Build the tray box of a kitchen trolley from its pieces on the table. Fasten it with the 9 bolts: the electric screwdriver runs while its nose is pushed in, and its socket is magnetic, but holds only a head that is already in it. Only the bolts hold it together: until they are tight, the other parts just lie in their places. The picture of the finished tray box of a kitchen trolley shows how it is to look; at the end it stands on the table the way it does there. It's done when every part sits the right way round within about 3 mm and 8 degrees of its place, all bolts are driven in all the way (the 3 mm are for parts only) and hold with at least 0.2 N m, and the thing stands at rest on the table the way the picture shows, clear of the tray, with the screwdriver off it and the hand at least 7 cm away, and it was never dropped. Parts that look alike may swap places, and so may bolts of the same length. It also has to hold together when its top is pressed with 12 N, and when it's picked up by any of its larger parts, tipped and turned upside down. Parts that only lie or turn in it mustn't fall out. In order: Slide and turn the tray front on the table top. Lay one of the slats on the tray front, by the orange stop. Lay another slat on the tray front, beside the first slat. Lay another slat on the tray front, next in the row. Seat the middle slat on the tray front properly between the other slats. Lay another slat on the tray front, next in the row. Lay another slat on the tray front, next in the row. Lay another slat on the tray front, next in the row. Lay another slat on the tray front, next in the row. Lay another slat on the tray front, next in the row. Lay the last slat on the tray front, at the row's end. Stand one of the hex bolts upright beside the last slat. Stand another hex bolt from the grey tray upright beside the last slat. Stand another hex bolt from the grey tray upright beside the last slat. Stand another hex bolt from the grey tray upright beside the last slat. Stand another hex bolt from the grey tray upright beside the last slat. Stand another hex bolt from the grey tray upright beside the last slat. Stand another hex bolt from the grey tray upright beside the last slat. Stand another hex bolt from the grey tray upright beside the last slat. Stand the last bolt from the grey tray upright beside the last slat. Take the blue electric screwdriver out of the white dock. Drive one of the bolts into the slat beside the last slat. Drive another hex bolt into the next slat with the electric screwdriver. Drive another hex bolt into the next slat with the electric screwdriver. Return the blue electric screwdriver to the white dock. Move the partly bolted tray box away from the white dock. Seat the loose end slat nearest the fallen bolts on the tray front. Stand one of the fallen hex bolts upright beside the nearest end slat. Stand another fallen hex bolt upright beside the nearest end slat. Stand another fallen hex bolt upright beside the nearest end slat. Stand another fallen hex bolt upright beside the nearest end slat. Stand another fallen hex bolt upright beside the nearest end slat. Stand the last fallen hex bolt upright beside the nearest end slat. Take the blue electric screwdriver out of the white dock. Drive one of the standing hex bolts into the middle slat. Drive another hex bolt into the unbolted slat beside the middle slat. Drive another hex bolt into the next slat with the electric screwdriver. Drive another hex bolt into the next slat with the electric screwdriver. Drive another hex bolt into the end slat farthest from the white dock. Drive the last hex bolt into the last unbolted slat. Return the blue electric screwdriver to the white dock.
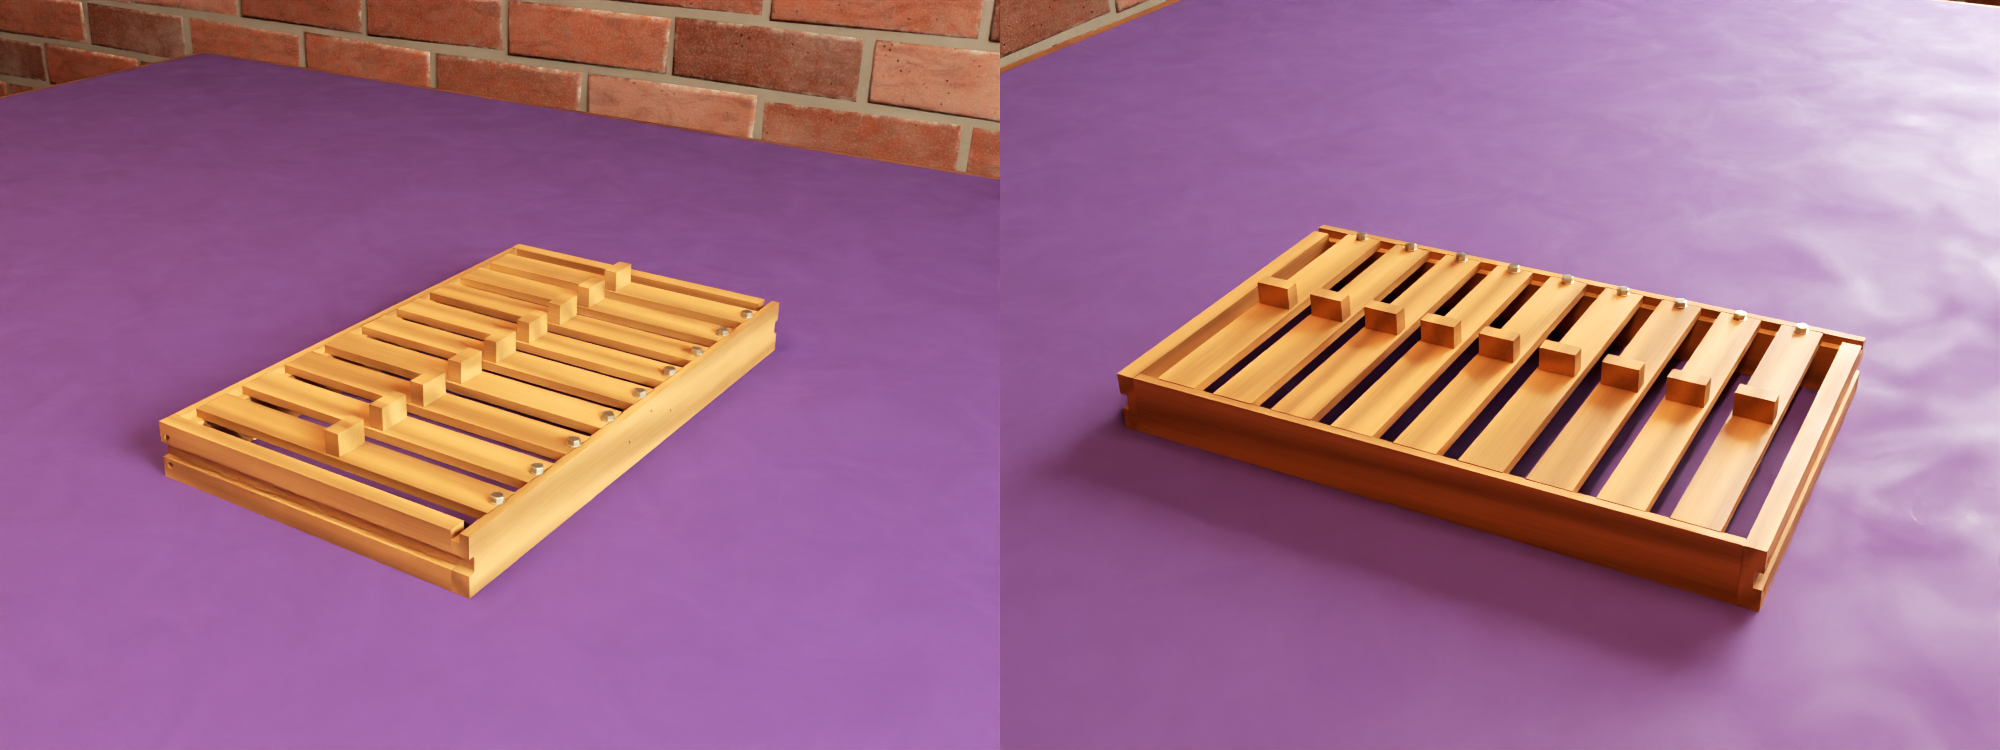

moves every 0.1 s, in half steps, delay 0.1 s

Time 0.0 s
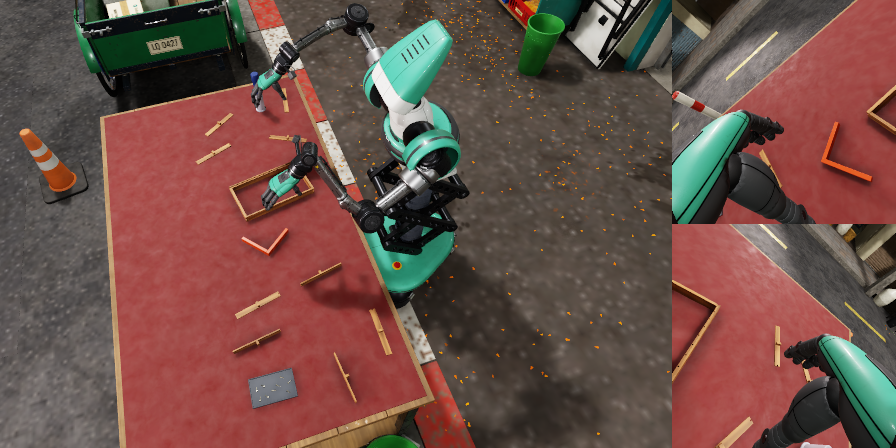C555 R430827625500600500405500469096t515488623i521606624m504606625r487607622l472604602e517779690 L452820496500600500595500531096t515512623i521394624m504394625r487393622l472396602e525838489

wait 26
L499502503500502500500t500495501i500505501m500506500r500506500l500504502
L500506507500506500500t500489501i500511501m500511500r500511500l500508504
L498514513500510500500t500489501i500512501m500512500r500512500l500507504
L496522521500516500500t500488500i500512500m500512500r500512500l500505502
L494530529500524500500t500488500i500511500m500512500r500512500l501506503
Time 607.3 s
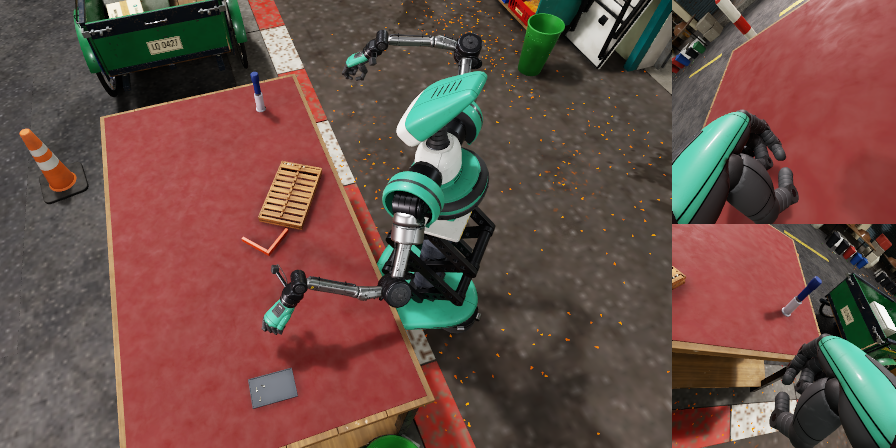C555 R516830659500600500402500521002t518534606i518559608m506543574r490540566l479539559e623783643 L445881404498600500570501571002t518465607i518440608m506457574r490459566l479461560e545859428

L495500415497466499500
L495502415498466501500
L494502413498464501500
L494502413496464500500
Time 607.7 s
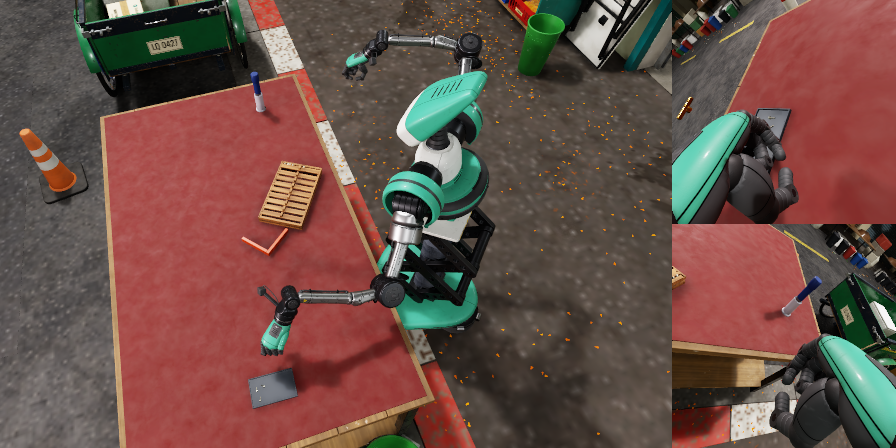C555 R516830659500600500402500521002t518534606i518559608m506543574r490540566l479539559e623783643 L444881386499600499550501587002t518465607i518440608m506457574r490459566l479461560e538855426

L492502414496466500500
L493504421497468499500
L492502431498472501500
L493502444498476501500
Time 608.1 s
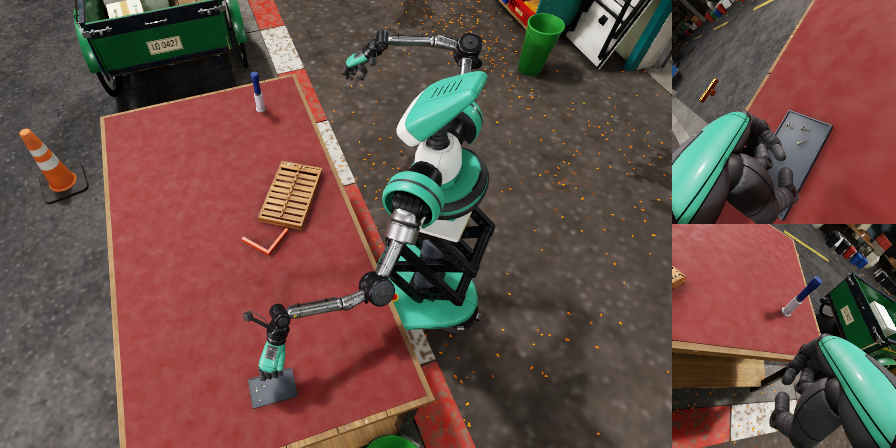C555 R516830659500600500402500521002t518534606i518559608m506543574r490540566l479539559e623783643 L443882367500600498526502597002t518465607i518440608m506457574r490459566l479461560e529848424

L497500463497484499500
L500498479497492499500
L499498491
hold
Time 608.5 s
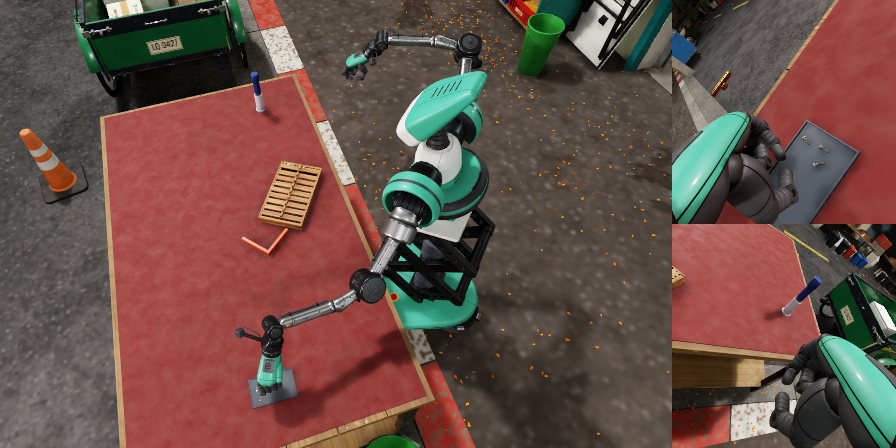C555 R516830659500600500402500521002t518534606i518559608m506543574r490540566l479539559e623783643 L443883358501600497513503599002t518465607i518440608m506457574r490459566l479461560e522842424

L500500500
hold
hold
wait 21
L498502501t500501500i500499500
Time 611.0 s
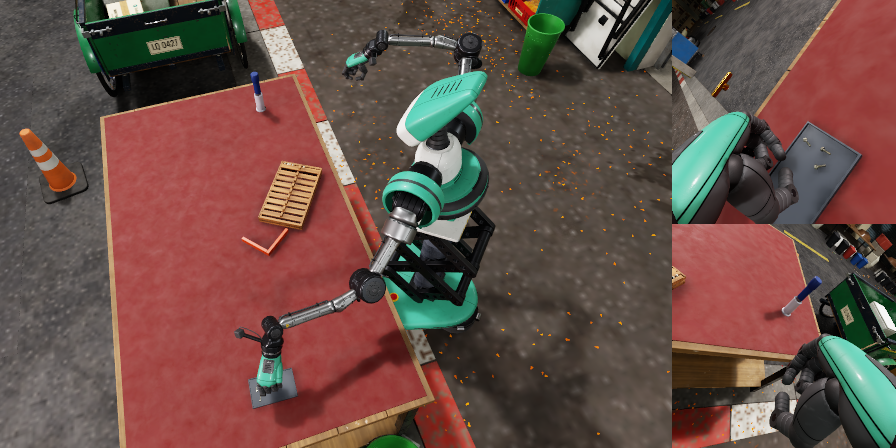C555 R516830659500600500402500521002t518534606i518559608m506543574r490540566l479539559e623783643 L442883358500600497513503599002t518465607i518440608m506457574r490459566l479461560e522842424

L494510501
L487522501501498502500
L478536501
L472544504
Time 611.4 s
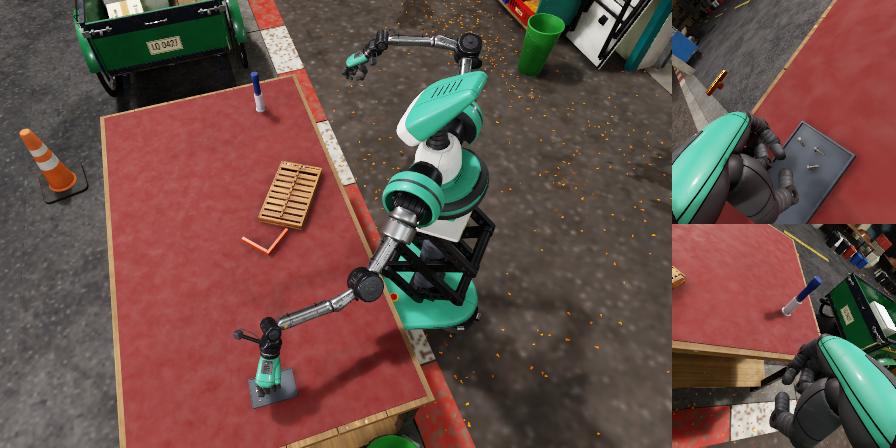C555 R516830659500600500402500521002t518534606i518559608m506543574r490540566l479539559e623783643 L440886358500600497512503599003t518466607i518440608m506457574r490459566l479461560e520842424

L479540503
L488530503
L496518500
L498510501
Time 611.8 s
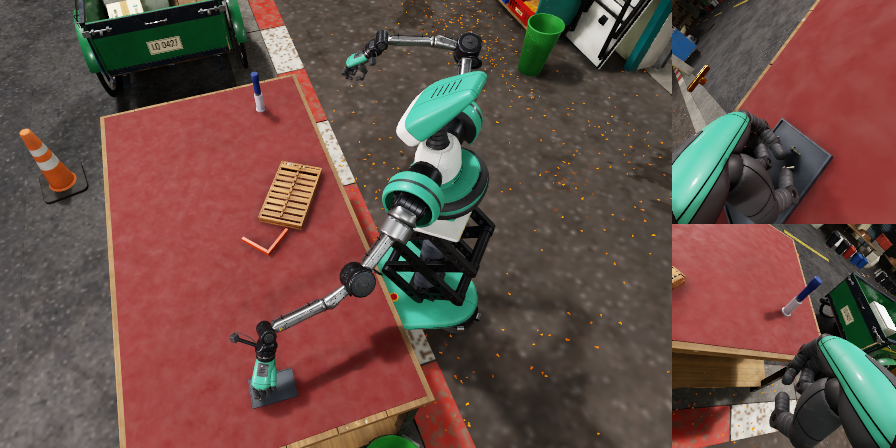C555 R516830659500600500402500521002t518534606i518559608m506543574r490540566l479539559e623783643 L436894359500600497512503599003t518466607i518439608m506457574r490459566l479461560e514839428

hold
L500502500
hold
hold
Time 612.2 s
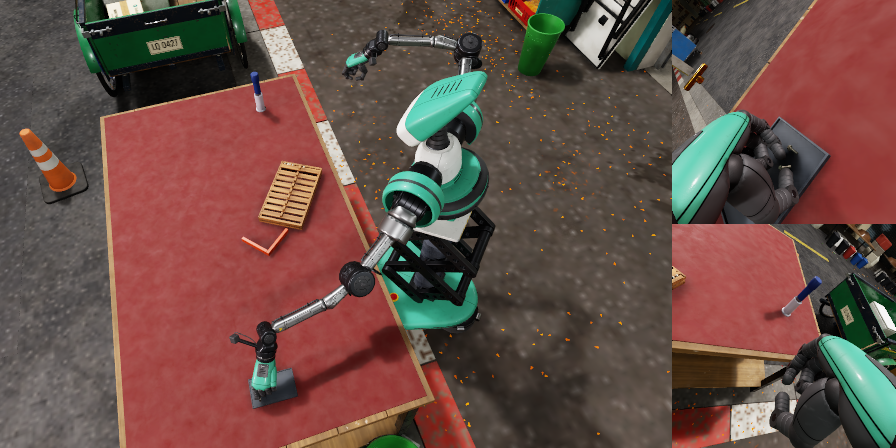C555 R516830659500600500402500521002t518534606i518559608m506543574r490540566l479539559e623783643 L436895359500600497512503599003t518466607i518439608m506457574r490459566l479461560e514839428

hold
hold
L501502502
L501504502
L500504500
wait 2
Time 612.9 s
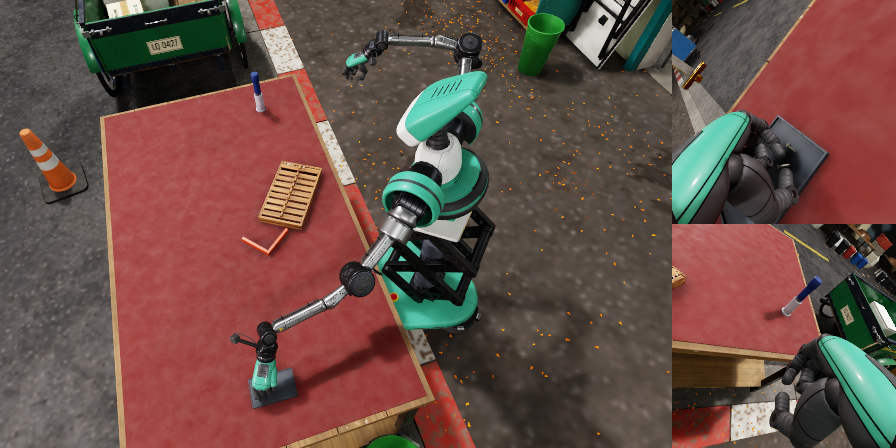C555 R516830659500600500402500521002t518534606i518559608m506543574r490540566l479539559e623783643 L436896359500600497512503599003t518466607i518439608m506457574r490459566l479461560e514840428

hold
Lt500501500
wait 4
Lt500496500i500504500
Lt500495500i500505500
L500502500i501505500
Li501505500
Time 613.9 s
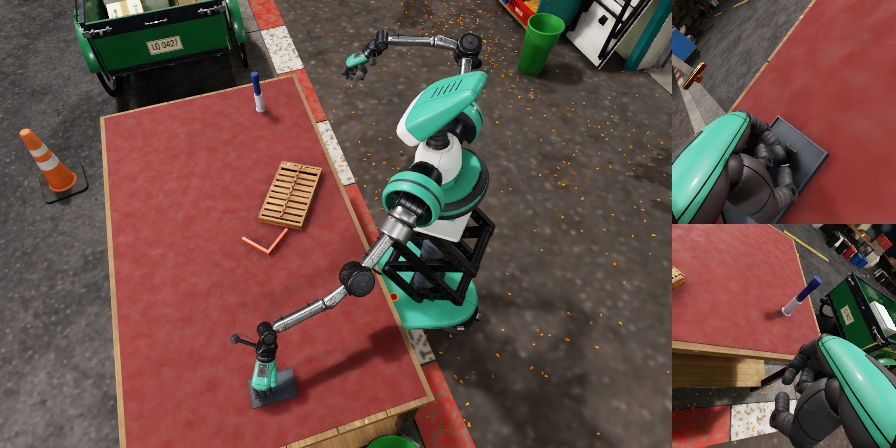C555 R516830659500600500402500521002t518534606i518559608m506543574r490540566l479539559e623783643 L436896359500600497512503599000t517463606i518443608m506457574r490459566l479461560e514840428

Li501505500
L502504499t500499500
Lt500497500
Lt500499500
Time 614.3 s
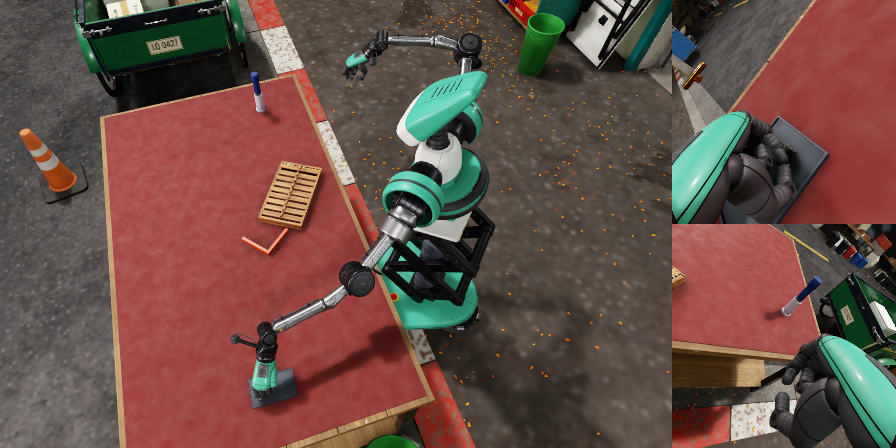C555 R516830659500600500402500521002t518534606i518559608m506543574r490540566l479539559e623783643 L436896359499600497512503599000t517462606i520448608m506457574r490459566l479461560e514840428

L501504502500500500500t500500499i500501499m500500499r500500499l500500499
Lm500500498r500500498
L500502500l500499498
L500502500m500500498r500500498
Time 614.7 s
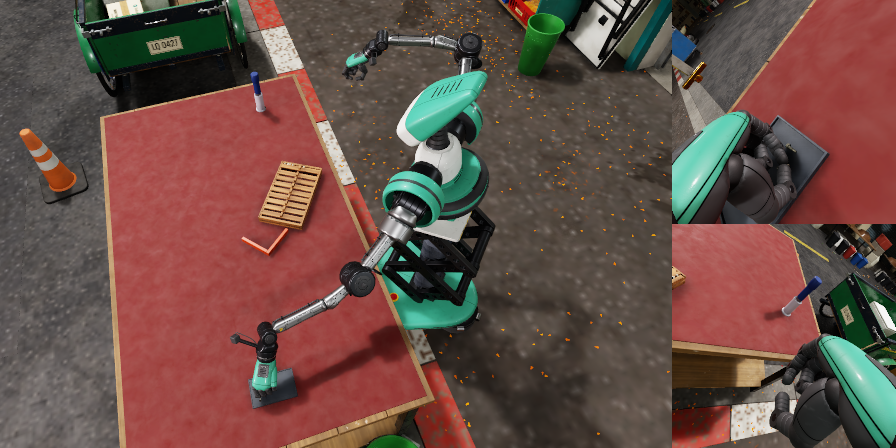C555 R516830659500600500402500521002t518534606i518559608m506543574r490540566l479539559e623783643 L436896359499600497512503599000t517462606i520448607m506457573r490459565l479461559e514840428

hold
hold
hold
L500504500
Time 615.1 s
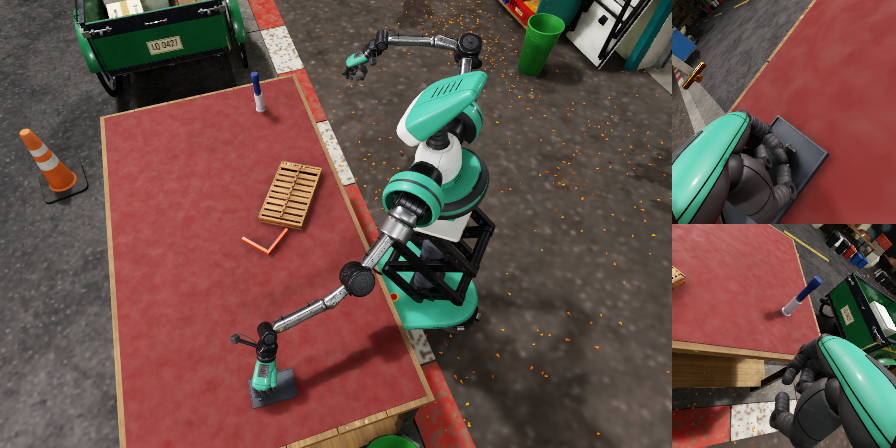C555 R516830659500600500402500521002t518534606i518559608m506543574r490540566l479539559e623783643 L436896359499600497512503599000t517462606i520448607m506457571r490459563l479460557e514840428

hold
L500502500
hold
hold
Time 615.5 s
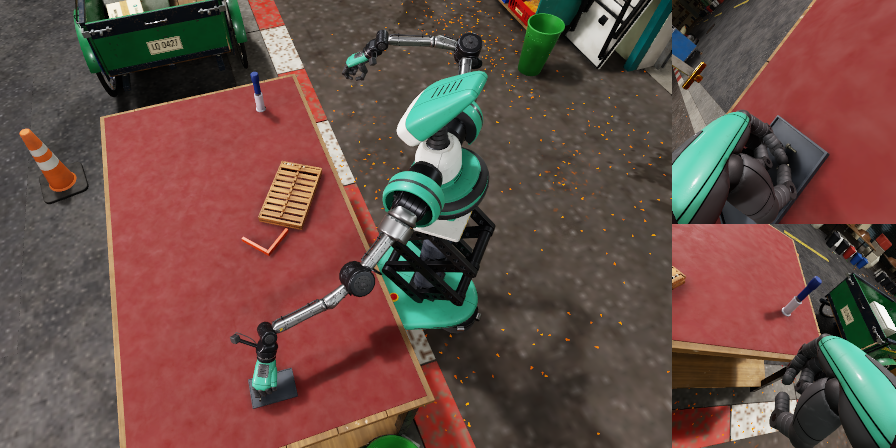C555 R516830659500600500402500521002t518534606i518559608m506543574r490540566l479539559e623783643 L436896359499600497512503599000t517462606i520448607m506457571r490459563l479460557e514840428

hold
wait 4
Le496506509
hold
L500500500
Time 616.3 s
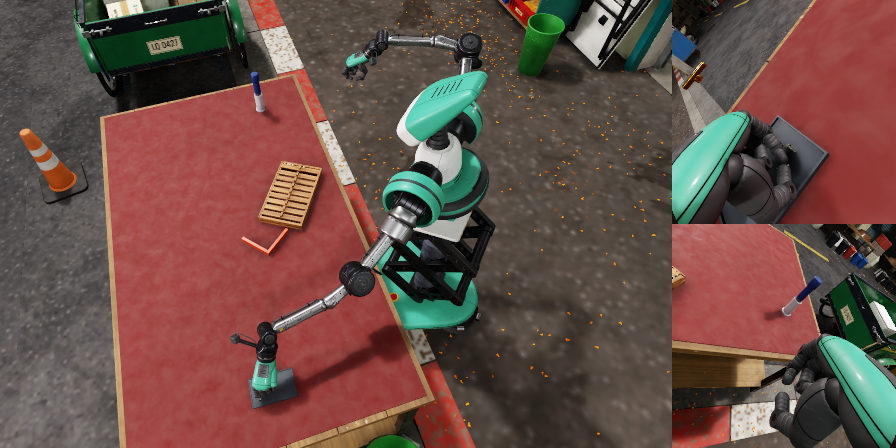C555 R516829659500600500402500521002t518534606i518559608m506543574r490540566l479539559e623783643 L436896359499600497512503599000t517462606i520448607m506457571r490459563l479460557e514840429

L500498500
L500494500
L500490500
L500486500
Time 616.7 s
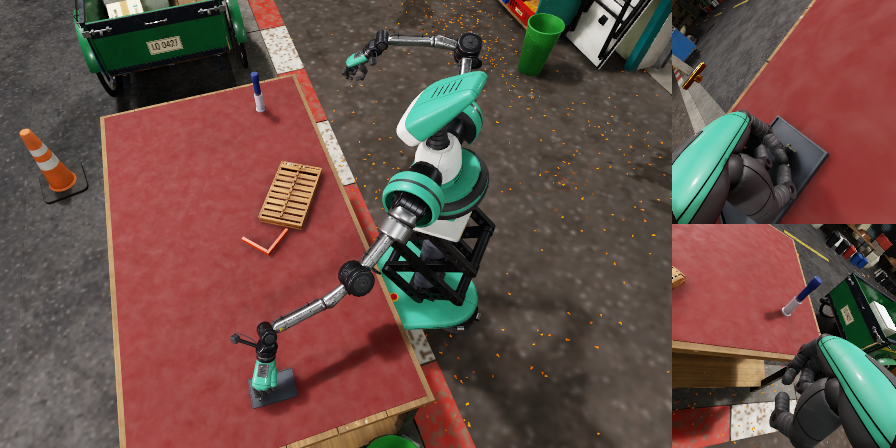C555 R516830659500600500402500521002t518534606i518559608m506543574r490540566l479539559e623783643 L436896359499600497512503599000t517462606i520448607m506457571r490459563l479460557e513841429

L500478500
L502470499
L502456499
L500442500
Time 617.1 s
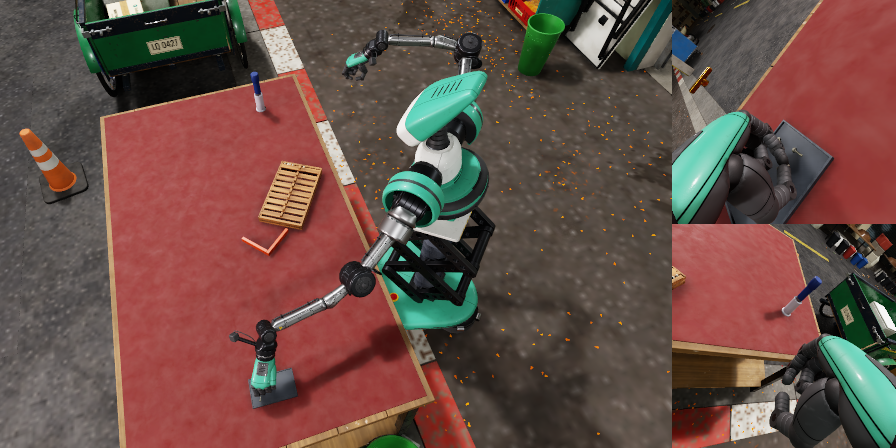C555 R516830659500600500402500521002t518534606i518559608m506543574r490540566l479539559e623783643 L436891359499600497512503599000t517462606i520448607m506457571r490459563l479460557e514840428

L498432501
L500430500
L500442500
L500460500
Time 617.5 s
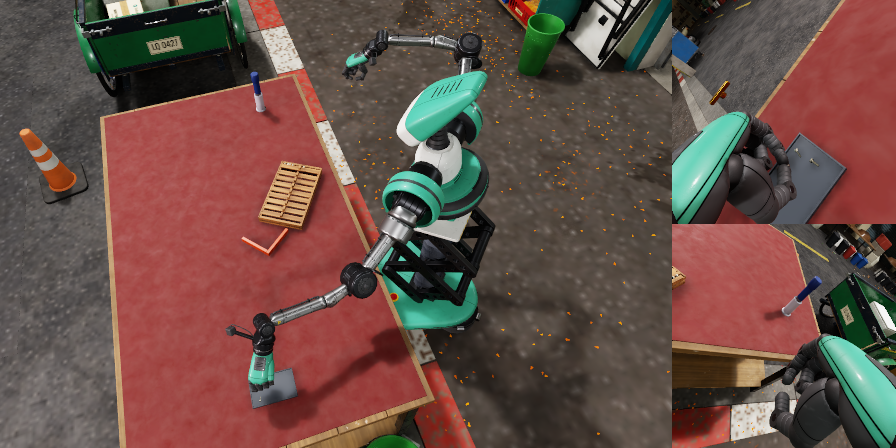C555 R516830659500600500402500521002t518534606i518559608m506543574r490540566l479539559e623783643 L436878359499600497512503599000t517462606i520448607m506457571r490459563l479460557e515838426

L500478500
hold
hold
hold
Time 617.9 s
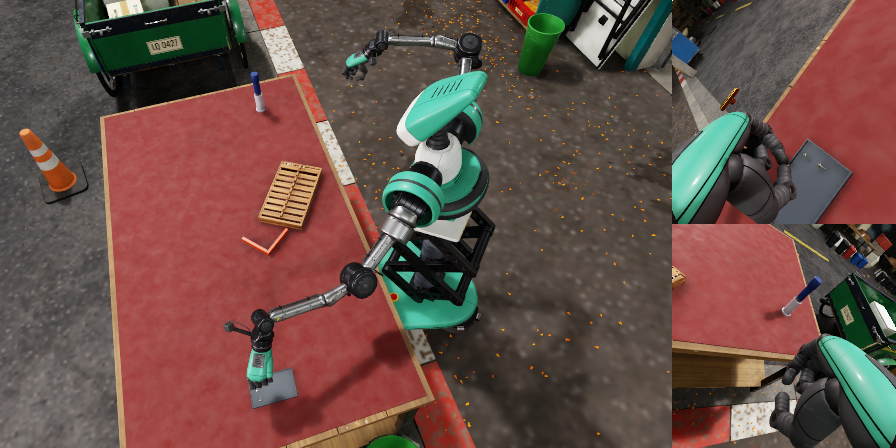C555 R516830659500600500402500521002t518534606i518559608m506543574r490540566l479539559e623783643 L436872359499600497512503599000t517462606i520448607m506457571r490459563l479460557e515837426

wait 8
L501500506500502500500
L502500515500506500500
L504502530500512500500
L506502547500520500500
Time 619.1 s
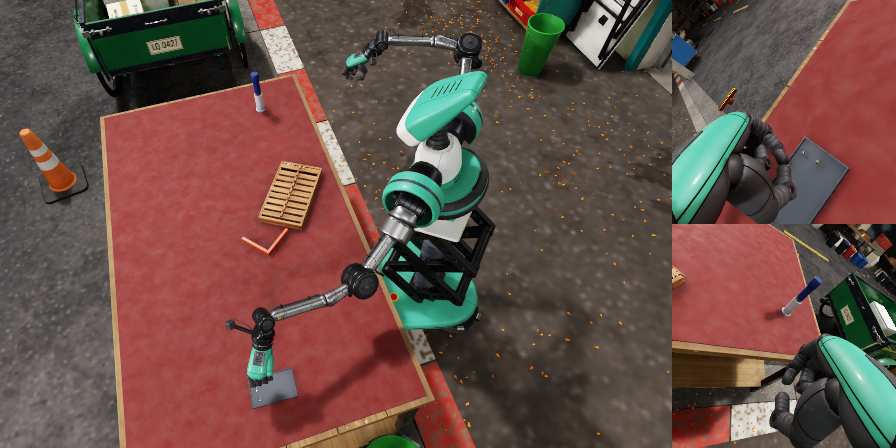C555 R516830659500600500402500521002t518534606i518559608m506543574r490540566l479539559e623783643 L436872361499600497516503599000t517462606i520448607m506457571r490459563l479460557e516838426

L509502564502526499500
L512500576502532499500
L513500583503534501500
L514502584502534499500e544540509
